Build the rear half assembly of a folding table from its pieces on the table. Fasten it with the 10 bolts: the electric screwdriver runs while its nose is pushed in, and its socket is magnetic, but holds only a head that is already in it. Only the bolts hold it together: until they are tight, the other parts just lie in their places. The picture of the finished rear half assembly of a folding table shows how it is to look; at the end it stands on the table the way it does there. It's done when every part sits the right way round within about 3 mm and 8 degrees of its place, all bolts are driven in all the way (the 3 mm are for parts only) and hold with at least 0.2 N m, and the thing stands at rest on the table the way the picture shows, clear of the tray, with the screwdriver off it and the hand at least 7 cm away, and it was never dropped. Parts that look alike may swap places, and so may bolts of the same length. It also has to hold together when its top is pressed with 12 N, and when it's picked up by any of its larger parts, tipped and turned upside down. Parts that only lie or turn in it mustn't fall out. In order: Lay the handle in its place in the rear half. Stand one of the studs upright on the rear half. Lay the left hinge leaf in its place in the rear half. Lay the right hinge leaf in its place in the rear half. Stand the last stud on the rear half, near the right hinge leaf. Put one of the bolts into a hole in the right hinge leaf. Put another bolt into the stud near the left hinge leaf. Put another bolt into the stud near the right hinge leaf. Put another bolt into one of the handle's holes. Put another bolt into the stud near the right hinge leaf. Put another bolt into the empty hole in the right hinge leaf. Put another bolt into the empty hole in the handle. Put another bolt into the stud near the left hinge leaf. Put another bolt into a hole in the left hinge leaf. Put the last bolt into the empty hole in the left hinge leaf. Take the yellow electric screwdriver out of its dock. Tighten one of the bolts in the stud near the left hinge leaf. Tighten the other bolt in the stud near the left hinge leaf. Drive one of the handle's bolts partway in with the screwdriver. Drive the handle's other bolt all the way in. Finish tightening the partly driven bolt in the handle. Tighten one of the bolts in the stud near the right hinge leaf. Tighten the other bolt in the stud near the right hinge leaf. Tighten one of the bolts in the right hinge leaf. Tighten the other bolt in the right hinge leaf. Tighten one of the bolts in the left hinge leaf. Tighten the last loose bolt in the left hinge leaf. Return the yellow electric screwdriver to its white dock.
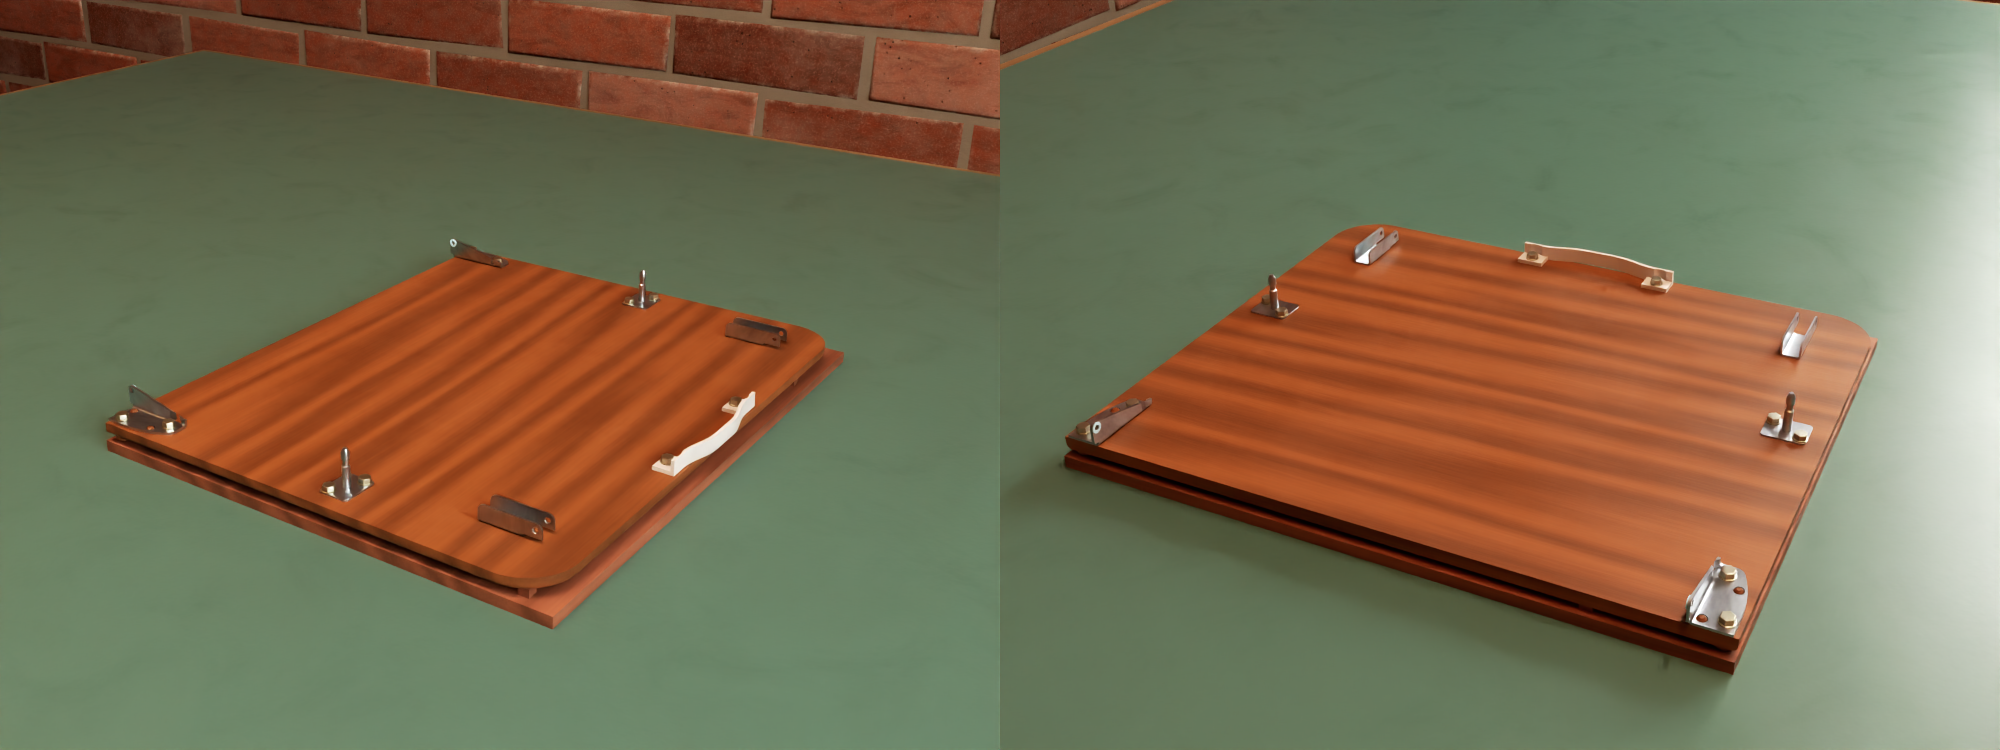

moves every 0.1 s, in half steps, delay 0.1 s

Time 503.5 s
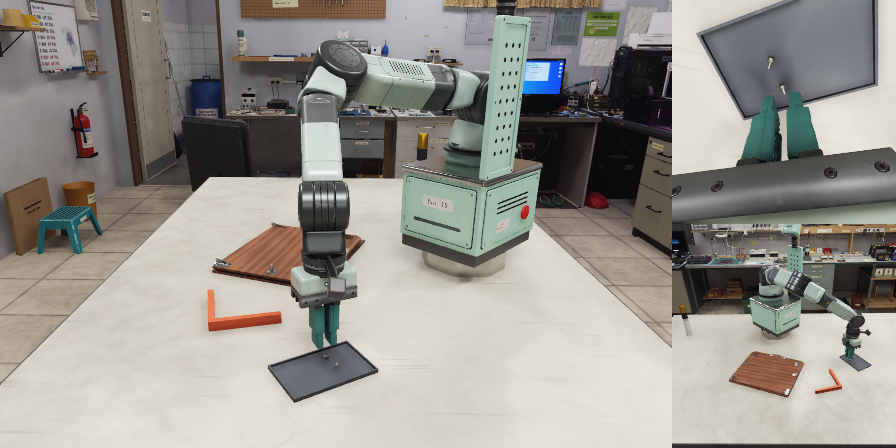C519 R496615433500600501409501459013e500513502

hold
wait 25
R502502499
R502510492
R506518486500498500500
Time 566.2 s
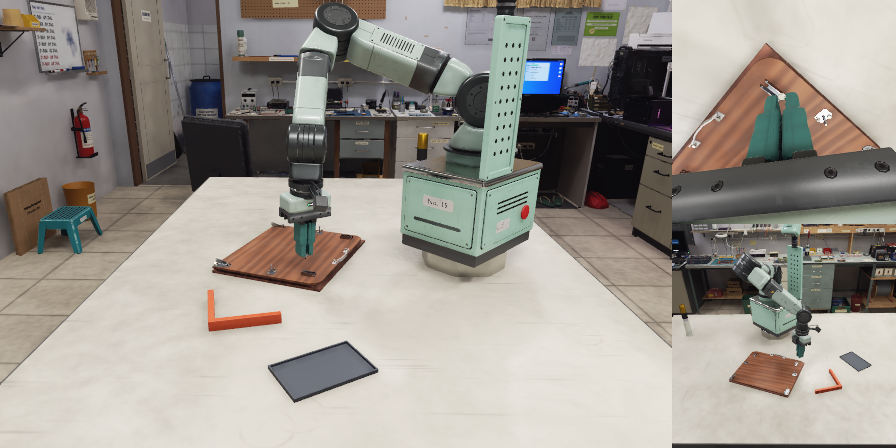C519 R483603502497600505414500448007e498493558

R475502597487528493500
R475504597488528495500
R477506596486528496500e543512593
R476506595486528496500
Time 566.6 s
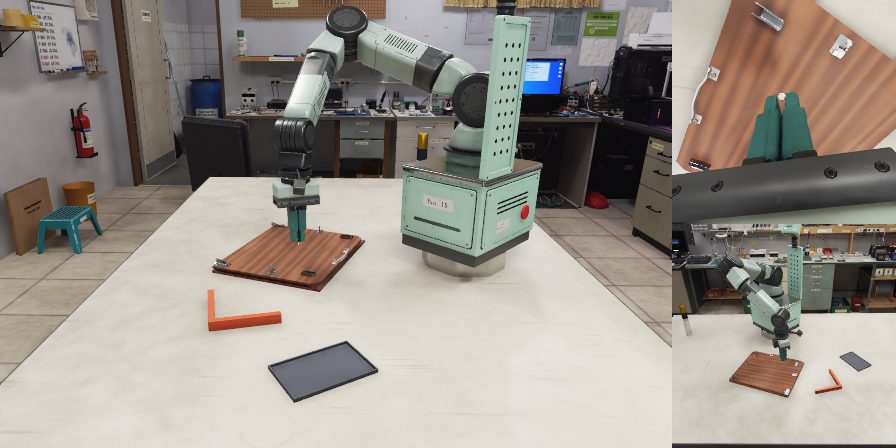C519 R478604523502600496405500468007e506493579

R475506593486528496500
R474508596486528496500e552526581
R474508596486528499500
R473508598487530500500
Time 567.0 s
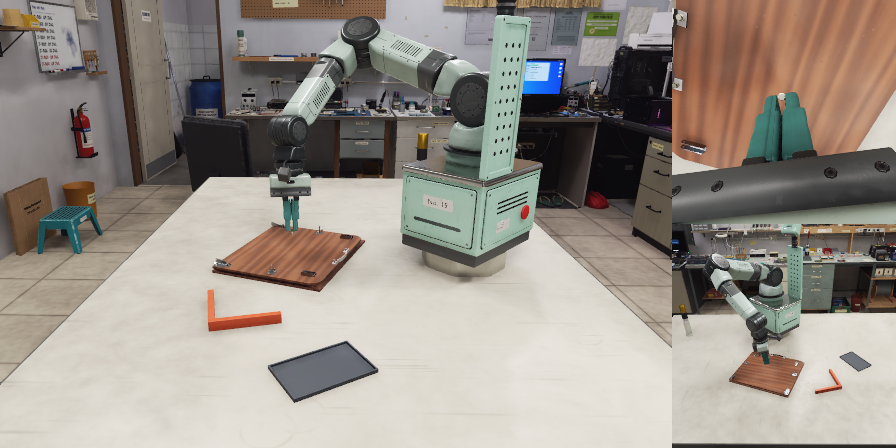C519 R473606544502599484401501489007e516498598

R473508594487528500500e553536560
R472510596485528501500
R473510594485528501500
R472510596488528502500
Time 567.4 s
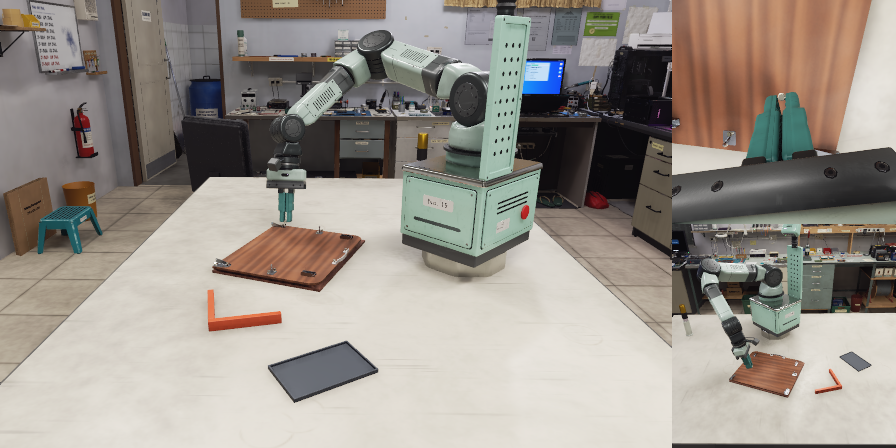C519 R468607565497596473400500510007e528506611

R475510588488526502500e542544536
R478510578488524504500
R482508564490520503500
R485506549495514503500
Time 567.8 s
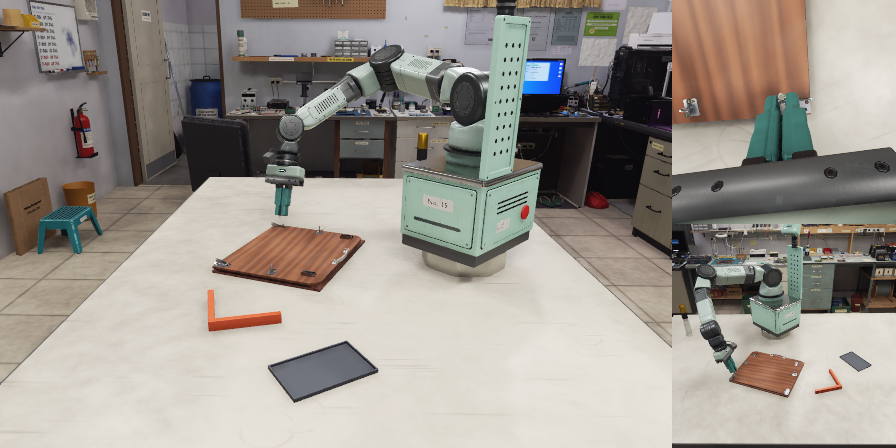C519 R463609583490593466404500528007e537514619

R489506535496510502500
R492504520496506502500
hold
hold
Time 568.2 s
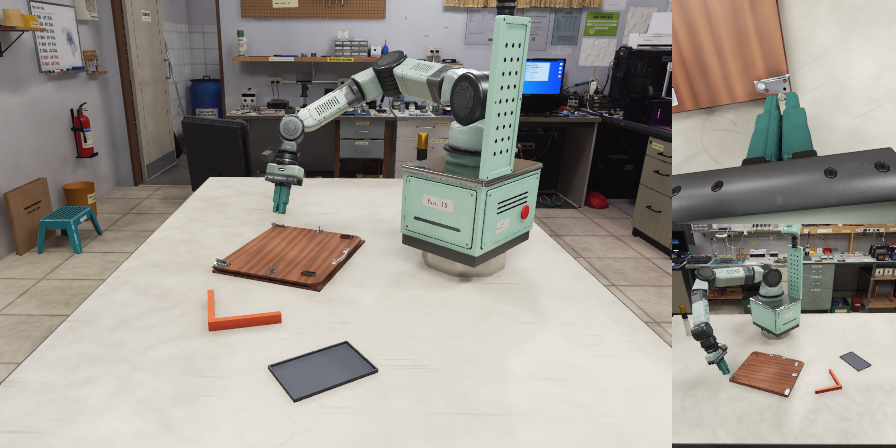C519 R461610589486592463406500535007e540518621

hold
hold
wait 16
R499504498
R497516495
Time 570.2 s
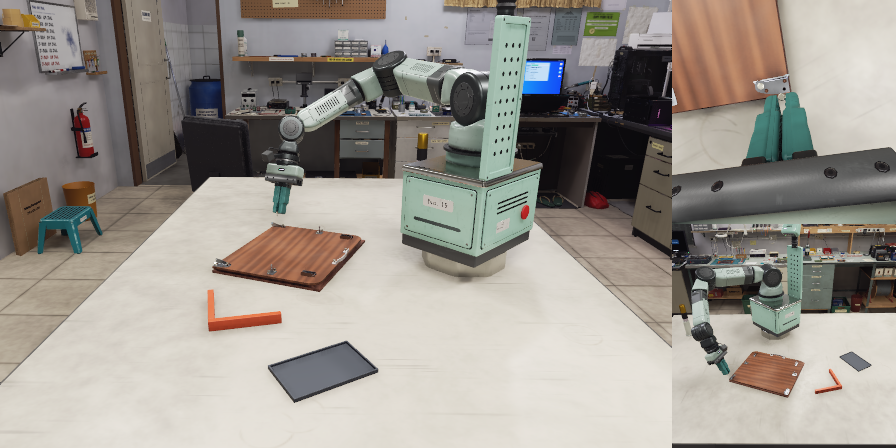C519 R461610589486592463406500535007e540518621

R497524490
R498524492
R499516498
R498510501
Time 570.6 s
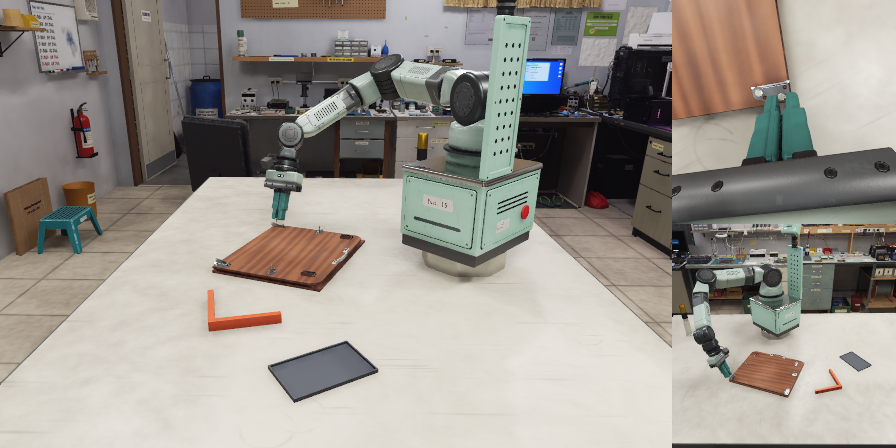C519 R460615588486592463406500535007e538520621

R500506500
R500504500
R500504500
R500504500
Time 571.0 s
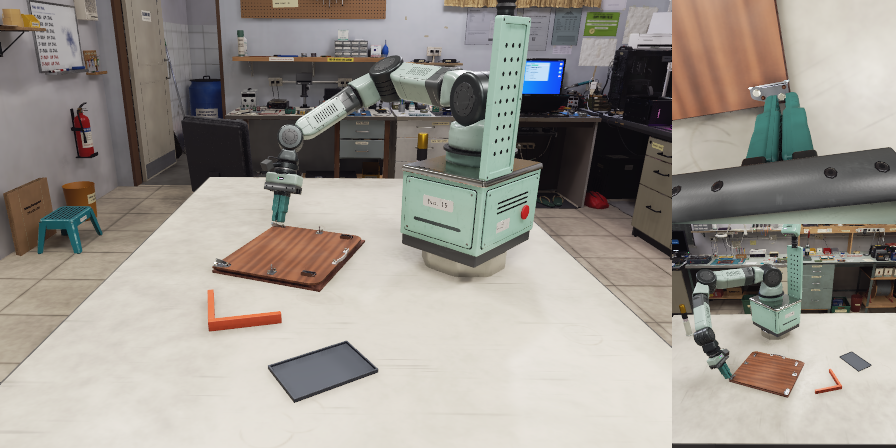C519 R460616588486592464406500535007e538521620

hold
hold
R500502500
hold
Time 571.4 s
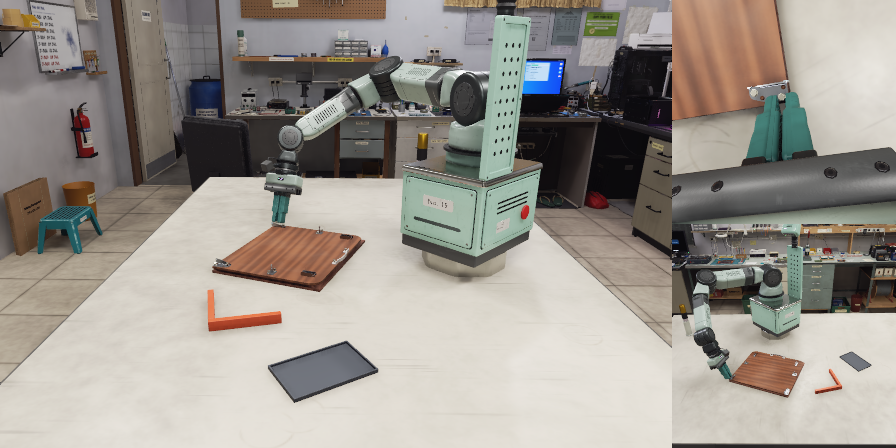C519 R460617588486592463406500535007e538522620

R500500500
hold
hold
Re451420458
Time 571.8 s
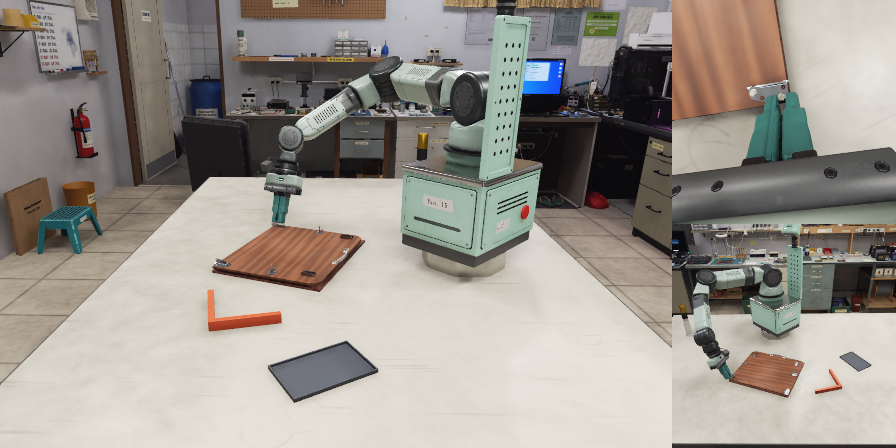C519 R460617588486592463406500535007e538522620

hold
hold
R501502502
R502502499
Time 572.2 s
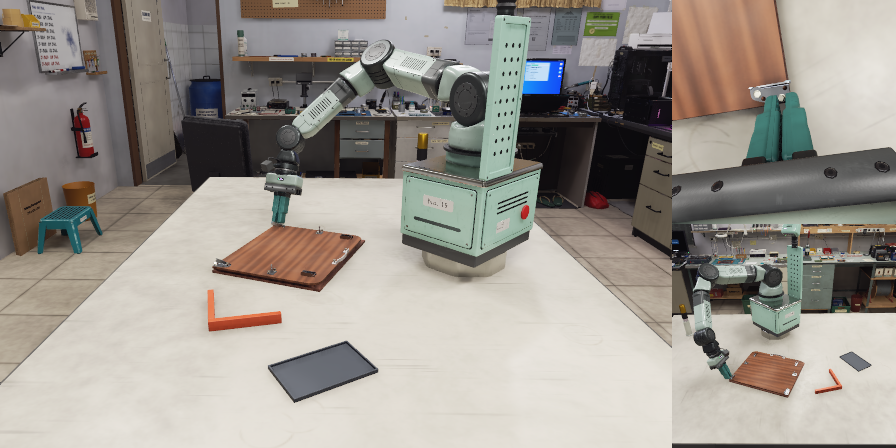C519 R460617588486592463406500535007e532512615

R502504499499500498500
hold
hold
hold
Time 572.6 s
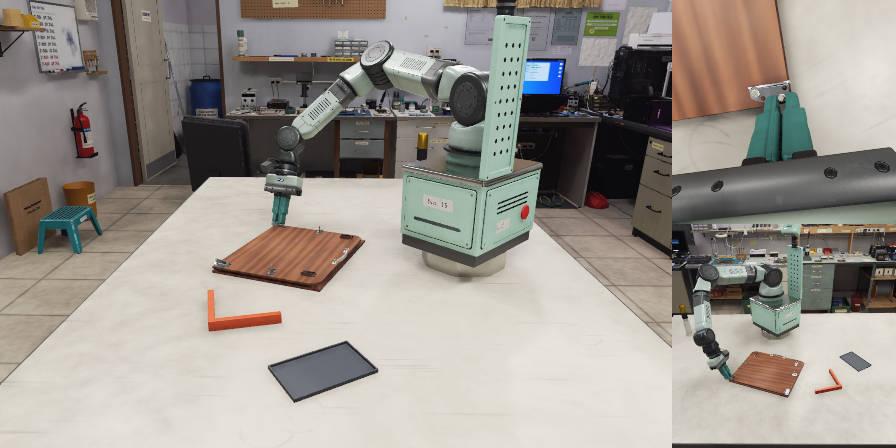C519 R460617588487592463406501535007e531512615

hold
hold
Re483482484
hold
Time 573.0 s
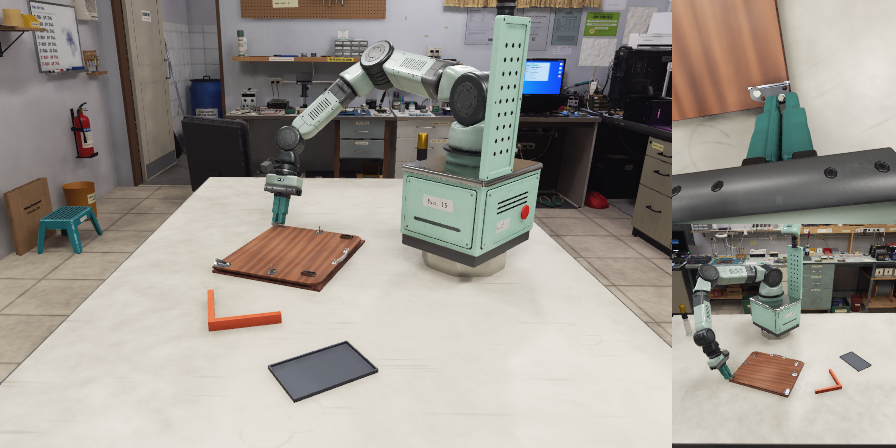C519 R460617588487592463406501535007e531512615

R500500500500500500504
hold
R500498500
R500488500
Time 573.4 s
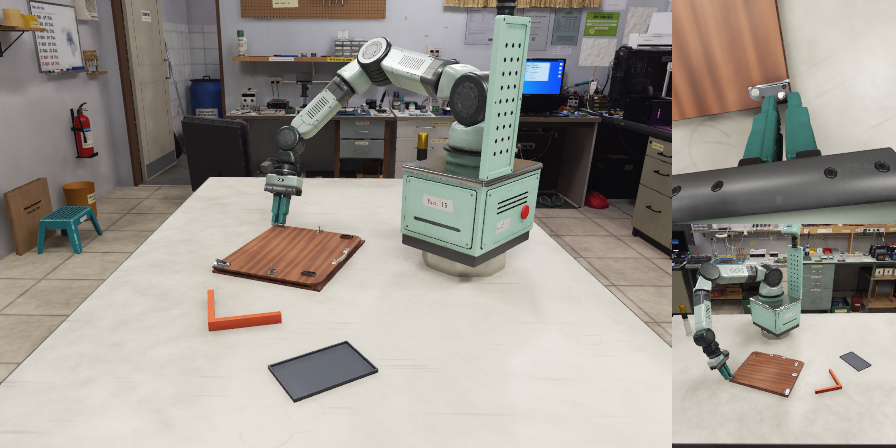C519 R460617588487592463406501535011e529510614

R500476500
R503472505
R504472512
R505478513
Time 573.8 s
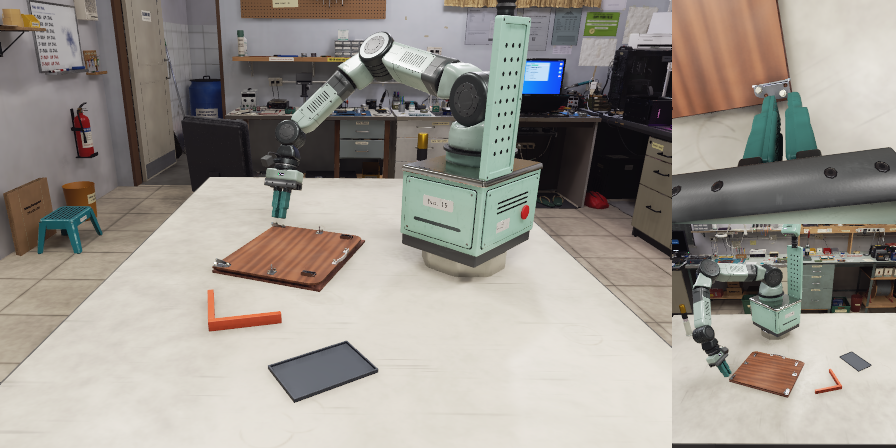C519 R460613588487592463406501535011e531507613

R505486509
hold
hold
R500500500
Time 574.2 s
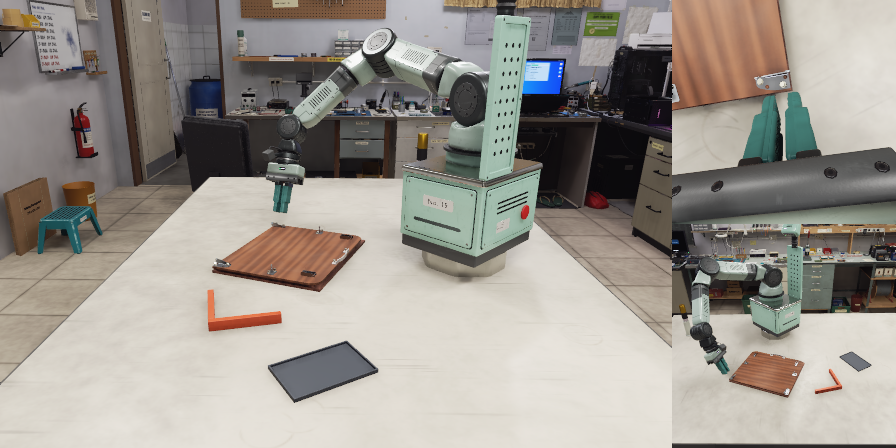C519 R461610590487592463406501535011e532505614

hold
hold
hold
hold
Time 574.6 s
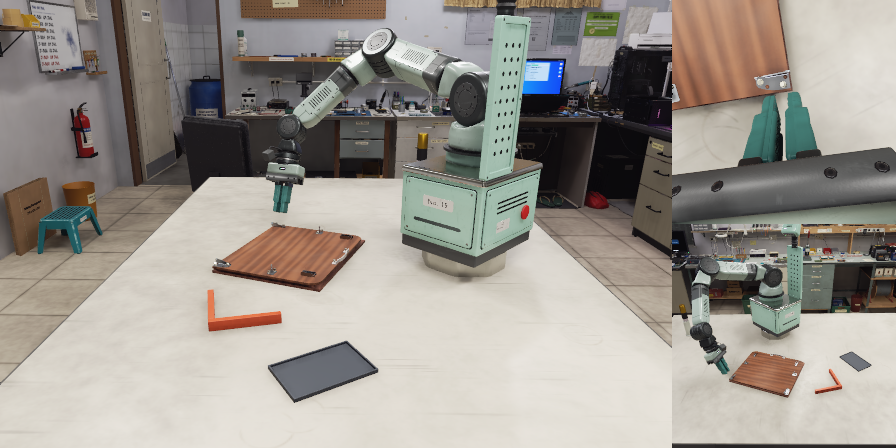C519 R461610590487592463406501535011e532505614

hold
hold
hold
hold
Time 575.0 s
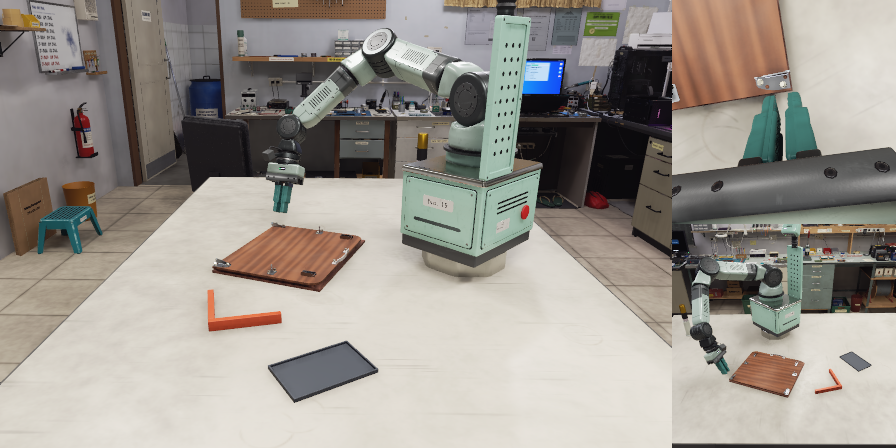C519 R461610590487592463406501535011e532505614

hold
hold
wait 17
R504490503502500499540
R508472507502500499540
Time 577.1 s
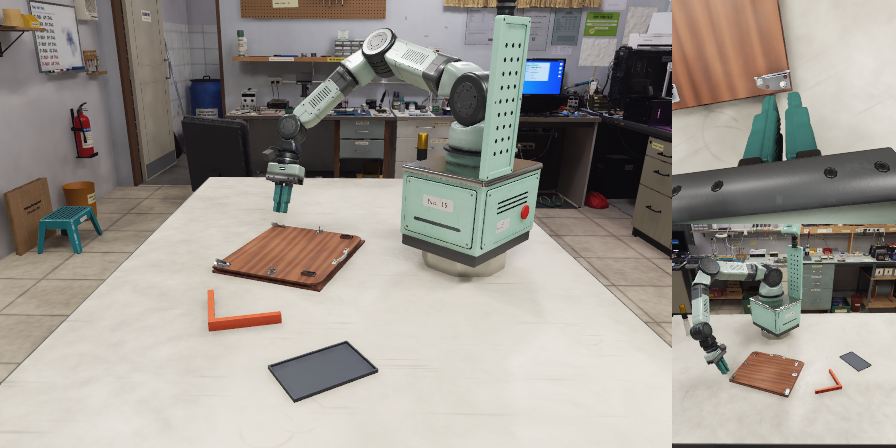C519 R461610590487592463406501535011e532505614

R525462521502500499540
R551458541504500498540e550460517
R569460554507500496537
R574460558508500498500
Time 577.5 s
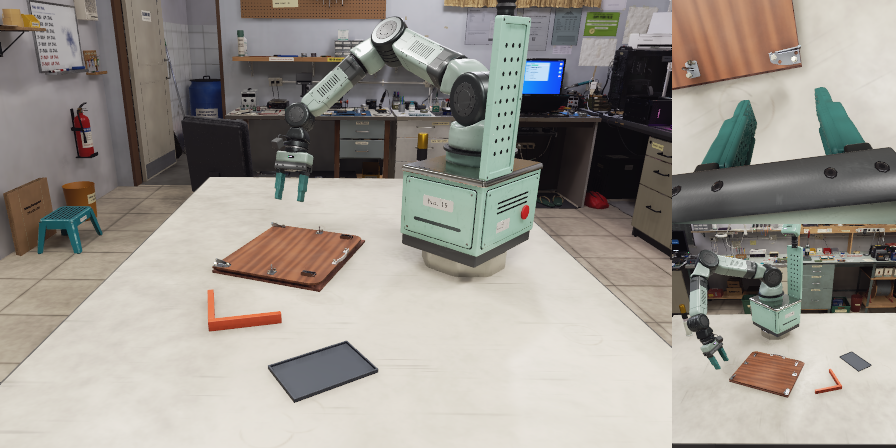C519 R469602596488593465406501535065e538497615

R579458562508498498500e569452511
R582458565507498496500
R581460563507500496500
R579462562507500496500e566462501
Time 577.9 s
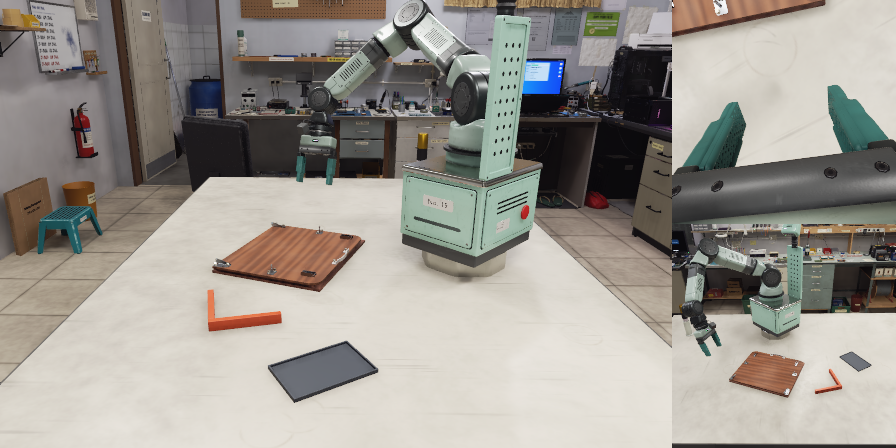C519 R487593610490595471406500534081e553486617

R579464562507500496500
R578466561507500496500
R579466562507500496500e562470492
R581466563507500496500
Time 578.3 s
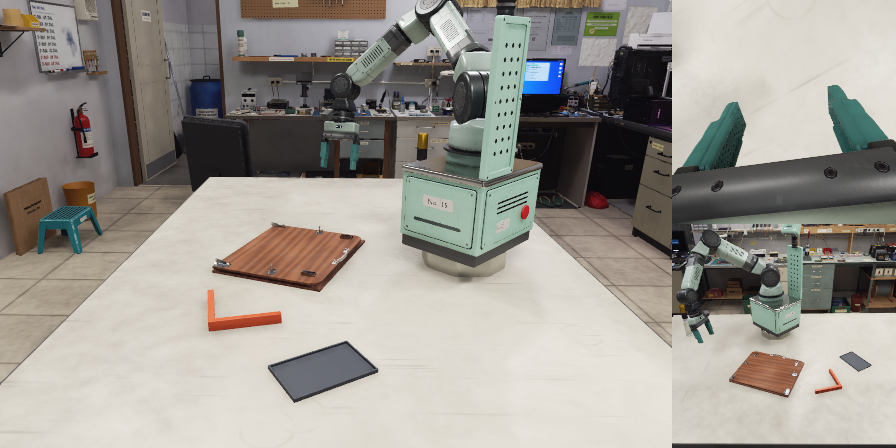C519 R504585623492597476406501535081e567478617

R581468563507500496500
R580468561510500497500e554478487
R579470562510500497500
R582472565507500496500
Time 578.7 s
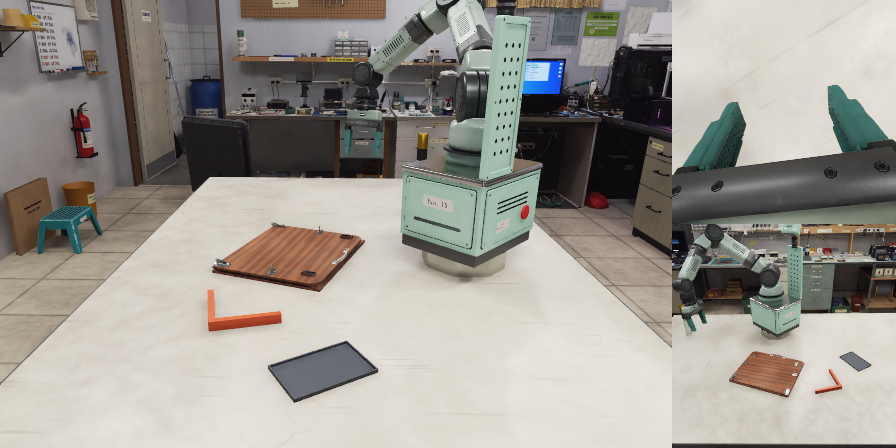C519 R522577636494598483406500535081e581472614

R582472565507500496500
R583472567509500495500e546490489
R581472566509500495500
R581474568508500498500
